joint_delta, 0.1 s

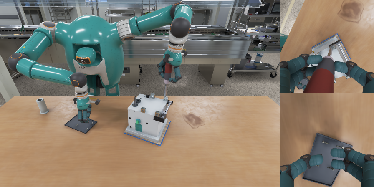R joints 88 24 -79 88 -103 81 -97, 429 40 44, 0 0 -100, 100 -2 0, 13, tips 0 -16 129, 12 14 131, -12 14 130. L joints 129 98 -118 95 -64 89 49, 406 449 273, -13 -8 -99, 83 54 -16, 21, tips 0 19 129, 12 -17 130, -12 -20 130. Torso joints 461. Base. Camera 1057 323 607, -84 0 -54, 0 100 0

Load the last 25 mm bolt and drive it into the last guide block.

R500500500500500500500499t500500500i500500500m500500500 L499499500497500500498485t500488493i500511494m500510496 B500500500
